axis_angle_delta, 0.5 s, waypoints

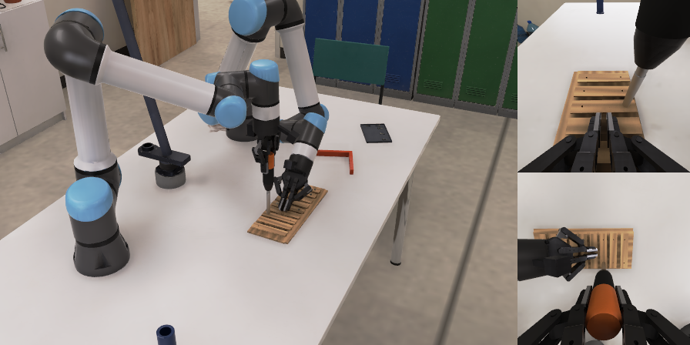R 390 -49 197, 2 0 -100, -2 -100 0, 33. L 428 -7 40, -2 -76 -64, -100 2 0, 8. Camera 1014 -1300 1013, -40 76 -52, 89 45 -2

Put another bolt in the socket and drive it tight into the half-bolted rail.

right position: 0.0 0.0 2.0; rotation: 0.51 -0.79 0.34 0.1; gripper: 1.5
left position: 0.0 -0.1 -0.6; rotation: 0.88 0.47 0.11 0.5; gripper: 0.9
